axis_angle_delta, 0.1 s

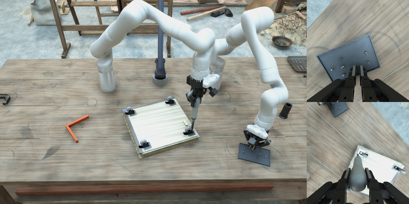R 453 149 1004, 3 3 -100, 68 -73 0, 34. L 555 433 804, 3 -2 -100, -65 -76 0, 8. Camera 1311 -56 1812, -73 1 -69, 1 100 0

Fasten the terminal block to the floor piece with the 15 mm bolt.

right position: 0.0 0.0 0.0; gripper: 2.5
left position: 0.6 -0.5 -0.9; gripper: 0.9
